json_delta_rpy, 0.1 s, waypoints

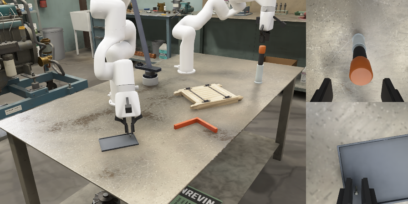R 359 -576 43, 29 -27 -92, -68 -73 0, 11. L 556 384 271, 0 0 -100, -2 -100 0, 62. Camera 1088 -1303 596, -58 71 -39, 78 62 -3

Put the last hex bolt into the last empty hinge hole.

{"right": {"position": {"x": 0.3, "y": -0.2, "z": -4.0}, "rotation": {"roll": -0.5, "pitch": -0.4, "yaw": -1.0}}, "left": {"position": {"x": 0.0, "y": -0.1, "z": 0.8}, "rotation": {"roll": 0.3, "pitch": -0.2, "yaw": -0.2}}}
